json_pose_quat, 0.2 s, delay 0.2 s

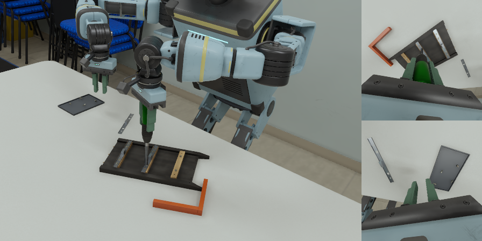R 428 -273 848, 0 0 -100, 47 -88 0, 22. L 577 100 924, 0 0 -100, -33 -94 0, 31. Base. Camera 1243 707 1461, -70 -51 -50, -63 77 8
{"right": {"position": [0.428, -0.273, 0.848], "rotation": [0.001, 0.970, 0.245, -0.002], "gripper": 0.022}, "left": {"position": [0.577, 0.100, 0.924], "rotation": [0.000, -0.986, 0.166, -0.001], "gripper": 0.031}, "base": [0.000, 0.000, 0.000]}

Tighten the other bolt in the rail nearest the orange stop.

{"left": {"rotation": [-0.001, -0.986, 0.166, 0.000], "gripper": 0.000}}
